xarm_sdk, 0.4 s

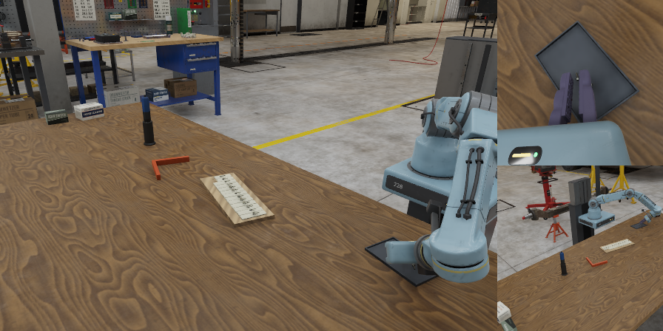R 553 197 41, -51 -63 -59, -78 63 1, 10. Base. Camera 1273 510 551, -58 -71 -40, -77 63 0
arm.set_servo_cartesian([553.0, 197.4, 41.1, 179.5, -54.1, -128.5])
arm.set_gripper_position(118)
base.move(0.0, 0.0, 0.0)

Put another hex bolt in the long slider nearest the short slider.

arm.set_servo_cartesian([550.4, 196.8, 35.2, 179.4, -54.2, -121.6])
base.move(0.0, -0.1, 0.0)
